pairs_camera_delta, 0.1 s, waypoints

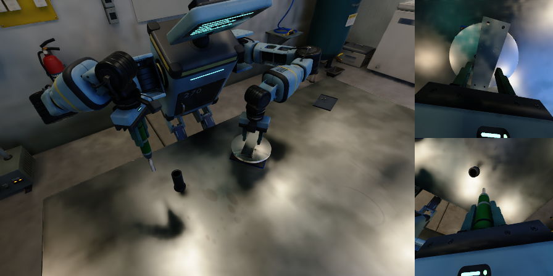R -194 1 594, 5 74 68, -21 67 -71, 29. L 190 7 850, 5 73 68, 91 24 -33, 52. Base. Camera 674, -5 -73 -68

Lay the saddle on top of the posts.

R: position x=+0 y=-1 z=-1 rotation rx=+0.1 ry=+0.4 rz=+0.3 grip=-29 | L: position x=-1 y=-10 z=-8 rotation rx=-0.4 ry=-0.5 rz=-0.3 | base forward=+0 left=+0 turn_left=+0.0
